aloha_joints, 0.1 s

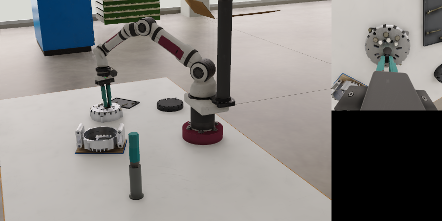R joints 51 54 71 -17 72 1, 311 -370 830, -3 11 -99, -96 -27 0, 11. Camera 748 1583 1561, -32 -87 -36, -93 36 -2
[0.893, 0.935, 1.234, -0.303, 1.263, 0.023, 0.14]

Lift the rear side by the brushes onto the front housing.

[0.893, 0.914, 1.232, -0.313, 1.290, 0.015, 0.08]
